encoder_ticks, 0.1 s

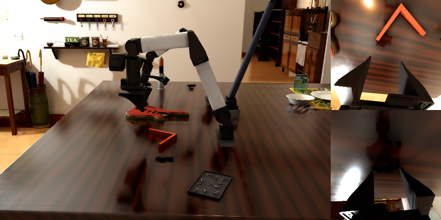R joints -3 22 102 37 82 -22, 456 -317 775, 32 12 -94, -34 94 0, 69. L joints 1 24 74 81 91 0, 400 297 889, 3 2 -100, 1 100 2, 75. Camera 263 1599 1262, 4 -96 -28, -100 -4 1
2009,2304,3207,2472,2984,1794,69,2059,2319,2885,2970,3085,2052,75

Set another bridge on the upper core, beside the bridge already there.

2009,2304,3208,2472,2984,1794,64,2059,2319,2885,2970,3085,2052,75
